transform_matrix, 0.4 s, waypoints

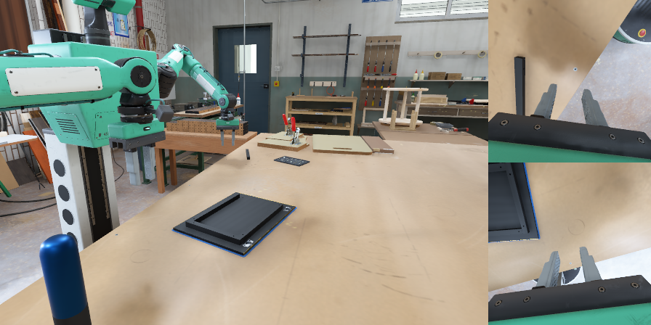R 451 -249 187, 0 0 -100, 0 -100 0, 32. L 203 563 80, 0 0 -100, -89 -46 0, 41. Base. Camera 913 -687 391, -43 86 -28, 90 44 0
right matrix: 1.000 0.002 -0.002 0.451 0.002 -1.000 0.000 -0.249 -0.002 0.000 -1.000 0.187; gripper: 0.032
left matrix: 0.465 -0.885 0.001 0.203 -0.885 -0.465 -0.003 0.563 0.004 0.001 -1.000 0.080; gripper: 0.041
base: 0.000 0.000 0.000

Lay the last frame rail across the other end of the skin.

right matrix: 1.000 0.002 -0.002 0.451 0.002 -1.000 0.013 -0.250 -0.002 -0.013 -1.000 0.187
left matrix: 0.465 -0.885 0.001 0.214 -0.885 -0.465 -0.003 0.572 0.003 0.001 -1.000 0.075; gripper: 0.038
base: 0.000 0.000 -0.001
